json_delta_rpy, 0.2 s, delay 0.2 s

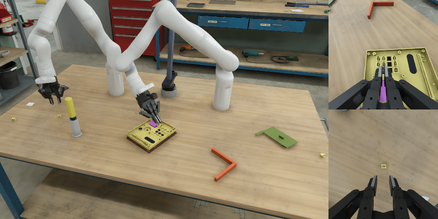R 390 -526 110, -1 0 -100, 45 -89 0, 28. L 380 33 81, 31 61 -73, 87 -49 -4, 4. Camera 1350 345 812, -80 -22 -55, -26 96 -1

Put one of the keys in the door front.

{"right": {"position": {"x": 0.0, "y": 0.1, "z": 0.0}}, "left": {"position": {"x": -0.1, "y": 0.1, "z": -1.1}, "grip": 0.00}}
